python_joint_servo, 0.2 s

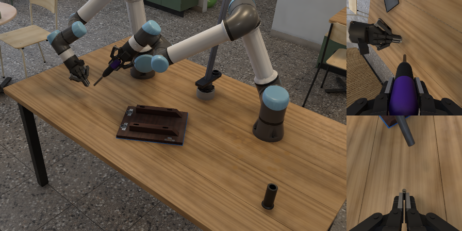R joints -42 8 123 98 70 44, 440 -472 841, -15 59 -79, 99 3 -17, 2. L joints 54 27 93 162 87 86, 391 -287 996, 35 -57 -74, -38 64 -67, 31. Camera 1465 943 1866, -63 -50 -59, -64 77 4
right.servo_j([-0.731, 0.145, 2.144, 1.717, 1.224, 0.763])
right.gripper.move(0.002)
left.servo_j([0.944, 0.465, 1.627, 2.825, 1.518, 1.498])
left.gripper.move(0.031)

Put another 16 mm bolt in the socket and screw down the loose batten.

right.servo_j([-0.641, 0.203, 2.058, 1.634, 1.236, 0.553])
right.gripper.move(0.000)
left.servo_j([0.944, 0.464, 1.630, 2.832, 1.516, 1.499])
left.gripper.move(0.021)
